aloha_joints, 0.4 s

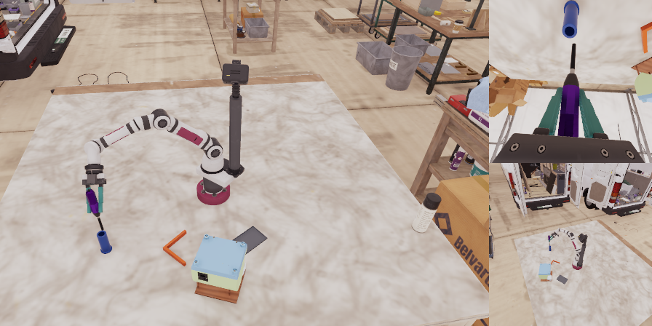R joints 31 41 69 30 75 -115, 554 -132 262, 54 49 -68, -67 75 1, 30. Camera 1042 869 1292, -65 -43 -63, -57 82 3
[0.539, 0.713, 1.212, 0.520, 1.316, -2.004, 0.38]

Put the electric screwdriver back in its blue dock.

[0.564, 0.749, 1.207, 0.543, 1.286, -2.021, 0.00]
